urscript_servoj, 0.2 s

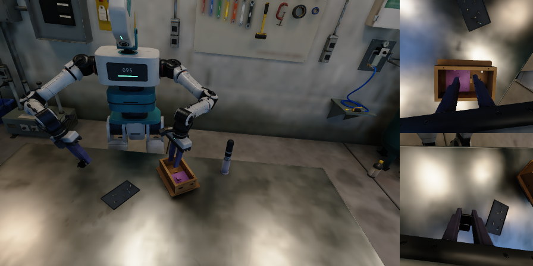R joints 52 44 -50 94 84 -89 68, 476 -177 114, -4 40 -91, 48 81 34, 25. L joints 71 37 -64 77 80 -98 -23, 539 231 142, -5 -13 -99, -85 -51 11, 35. Torso joints 361. Base. Camera 1337 179 855, -81 17 -56, 14 99 9
servoj([0.9124, 0.7742, -0.8689, 1.6472, 1.4718, -1.5564, 1.1838]) # right
rq_move(205) # right
servoj([1.2445, 0.6533, -1.1143, 1.3357, 1.3963, -1.7182, -0.4042]) # left
rq_move(186) # left
set_torso([0.361])
set_base([0.000, 0.000, 0.0000])

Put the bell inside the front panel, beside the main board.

servoj([0.9037, 0.7130, -0.8666, 1.7043, 1.4709, -1.5268, 1.2023]) # right
rq_move(255) # right
servoj([1.1980, 0.6719, -1.0267, 1.3476, 1.5145, -1.7066, -0.2170]) # left
set_base([0.000, 0.000, 0.0002])
